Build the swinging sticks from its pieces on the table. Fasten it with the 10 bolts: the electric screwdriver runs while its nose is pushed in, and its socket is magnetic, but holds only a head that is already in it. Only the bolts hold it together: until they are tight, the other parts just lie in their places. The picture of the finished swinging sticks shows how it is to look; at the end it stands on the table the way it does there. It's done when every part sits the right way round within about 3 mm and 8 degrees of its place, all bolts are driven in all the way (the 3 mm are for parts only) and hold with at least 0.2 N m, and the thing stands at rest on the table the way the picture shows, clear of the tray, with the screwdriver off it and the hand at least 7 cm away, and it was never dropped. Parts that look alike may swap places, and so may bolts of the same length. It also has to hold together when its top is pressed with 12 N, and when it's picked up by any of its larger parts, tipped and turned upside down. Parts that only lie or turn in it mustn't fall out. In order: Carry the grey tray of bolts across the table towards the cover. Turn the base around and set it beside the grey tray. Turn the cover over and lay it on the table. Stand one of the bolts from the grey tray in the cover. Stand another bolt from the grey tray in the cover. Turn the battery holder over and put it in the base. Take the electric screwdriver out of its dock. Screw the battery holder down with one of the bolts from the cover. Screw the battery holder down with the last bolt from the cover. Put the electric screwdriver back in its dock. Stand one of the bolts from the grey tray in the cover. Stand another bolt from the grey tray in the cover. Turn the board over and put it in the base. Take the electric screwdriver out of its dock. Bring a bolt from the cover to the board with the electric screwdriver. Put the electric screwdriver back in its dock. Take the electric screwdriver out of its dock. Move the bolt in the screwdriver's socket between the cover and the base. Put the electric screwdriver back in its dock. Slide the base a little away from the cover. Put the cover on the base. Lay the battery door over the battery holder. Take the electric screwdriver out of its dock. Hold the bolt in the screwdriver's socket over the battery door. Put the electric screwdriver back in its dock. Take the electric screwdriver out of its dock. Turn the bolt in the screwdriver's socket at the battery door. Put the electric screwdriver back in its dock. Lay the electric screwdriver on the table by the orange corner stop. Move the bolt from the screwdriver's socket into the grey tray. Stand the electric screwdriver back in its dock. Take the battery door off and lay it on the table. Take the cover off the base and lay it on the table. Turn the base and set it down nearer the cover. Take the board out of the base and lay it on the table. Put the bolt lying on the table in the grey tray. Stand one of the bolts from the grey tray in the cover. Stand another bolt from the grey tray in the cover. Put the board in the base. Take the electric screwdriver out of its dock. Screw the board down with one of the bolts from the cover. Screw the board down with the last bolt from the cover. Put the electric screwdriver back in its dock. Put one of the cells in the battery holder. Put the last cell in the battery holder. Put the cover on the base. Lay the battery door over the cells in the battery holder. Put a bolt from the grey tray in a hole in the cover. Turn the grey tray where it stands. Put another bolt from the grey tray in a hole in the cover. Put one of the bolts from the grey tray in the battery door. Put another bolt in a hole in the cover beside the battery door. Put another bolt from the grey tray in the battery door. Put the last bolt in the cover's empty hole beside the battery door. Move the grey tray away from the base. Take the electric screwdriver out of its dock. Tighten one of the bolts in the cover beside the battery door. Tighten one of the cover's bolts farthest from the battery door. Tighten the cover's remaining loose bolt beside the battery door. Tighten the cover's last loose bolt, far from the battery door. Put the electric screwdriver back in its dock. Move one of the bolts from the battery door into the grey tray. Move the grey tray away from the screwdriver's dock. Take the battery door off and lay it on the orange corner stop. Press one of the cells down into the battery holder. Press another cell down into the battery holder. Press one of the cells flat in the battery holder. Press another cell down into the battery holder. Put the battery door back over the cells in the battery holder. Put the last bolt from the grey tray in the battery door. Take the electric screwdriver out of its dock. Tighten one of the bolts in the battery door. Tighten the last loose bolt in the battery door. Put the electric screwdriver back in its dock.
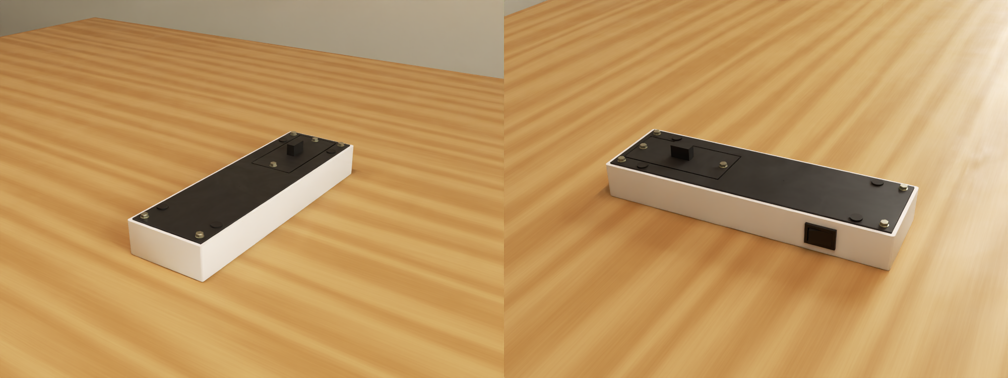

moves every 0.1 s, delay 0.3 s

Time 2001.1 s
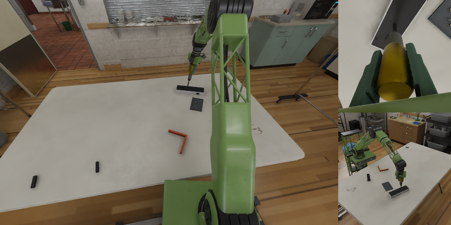C548 R544642491486599491558501419034e551523394 E502548

hold
R500500500
hold
hold
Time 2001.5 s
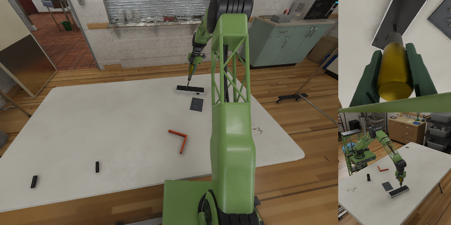C548 R544642491487599491558500419034e550523394 E502548

hold
hold
hold
hold
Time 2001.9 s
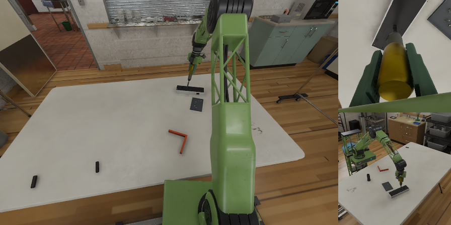C548 R544642491487599491558500419034e550523394 E502548

hold
hold
hold
hold
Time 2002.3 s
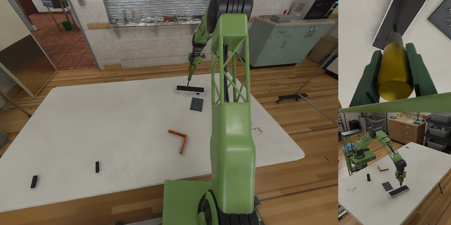C548 R544642491487599491558500419034e550524394 E502548

hold
hold
hold
hold
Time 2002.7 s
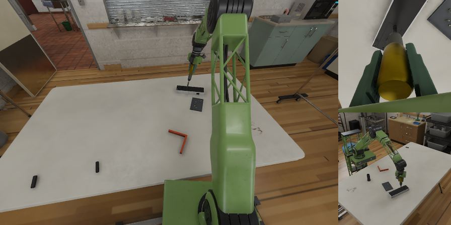C548 R544642491488599491558500419034e550523394 E502548

hold
hold
hold
hold
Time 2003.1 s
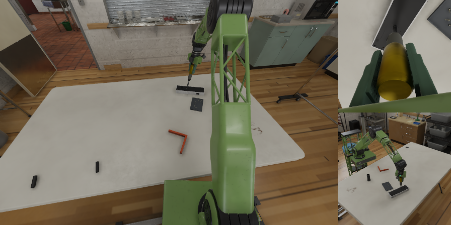C548 R544642491487599491558500419034e550524395 E502548

hold
hold
hold
hold
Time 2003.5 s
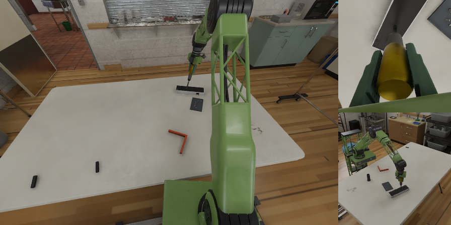C548 R544642491487599491558500419034e550523394 E502548

hold
hold
hold
hold
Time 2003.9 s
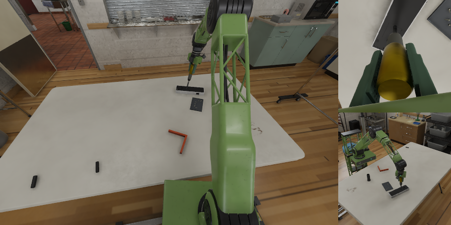C548 R544642491487599491558500419034e550524395 E502548

hold
hold
hold
hold
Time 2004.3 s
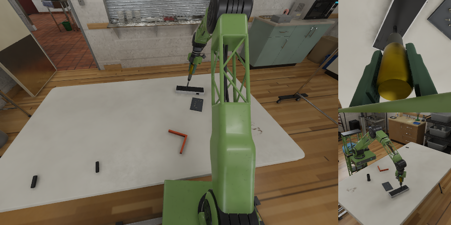C548 R544642491487599491558500419034e550524395 E502548

hold
hold
hold
R500499500
